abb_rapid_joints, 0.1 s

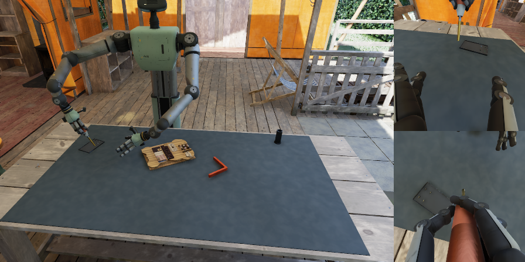R joints 65 62 -81 74 -71 16 75, 516 -401 175, -2 40 -92, 91 40 15, 25, tips 0 -14 143, 23 -8 143, 0 28 148, -23 -1 145. L joints 41 10 -72 52 -37 22 109, 516 -157 88, 0 -91 -42, -100 0 0, 126, tips 0 76 145, 23 -102 130, 0 -74 147, -23 -102 129. Torso joints 870. Base. Camera 1806 425 987, -85 -7 -52, -8 100 0
T_ROB_R: MoveAbsJ [65.3,62.3,-81.5,74.3,-70.5,15.8,75.1], vmax, fine, tool0;
T_ROB_R: g_MoveTo 24.6;
T_ROB_R: Set_thumb [0.0,-14.3,143.0];
T_ROB_R: Set_index [23.0,-8.1,143.3];
T_ROB_R: Set_middle [0.0,28.0,148.0];
T_ROB_R: Set_ring [-23.0,-1.4,145.3];
T_ROB_L: MoveAbsJ [41.4,10.1,-72.2,52.5,-36.8,22.5,109.3], vmax, fine, tool0;
T_ROB_L: g_MoveTo 126.1;
T_ROB_L: Set_thumb [0.0,76.1,145.4];
T_ROB_L: Set_index [23.0,-101.9,129.9];
T_ROB_L: Set_middle [0.0,-73.8,146.8];
T_ROB_L: Set_ring [-23.0,-102.5,129.0];
Set_torso [870.2];
Set_base [0.0,0.0,0.0];

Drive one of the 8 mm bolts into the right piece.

T_ROB_R: MoveAbsJ [64.0,65.5,-80.2,81.0,-70.7,11.2,84.2], vmax, fine, tool0;
T_ROB_R: g_MoveTo 9.6;
T_ROB_R: Set_thumb [0.0,13.4,125.3];
T_ROB_R: Set_index [23.0,-9.9,142.5];
T_ROB_R: Set_middle [0.0,-1.0,137.2];
T_ROB_R: Set_ring [-23.0,-4.0,144.3];
T_ROB_L: MoveAbsJ [41.4,10.2,-72.2,52.7,-36.8,22.4,109.4], vmax, fine, tool0;
T_ROB_L: Set_index [23.0,-103.3,128.3];
Set_base [0.0,-0.1,0.0];
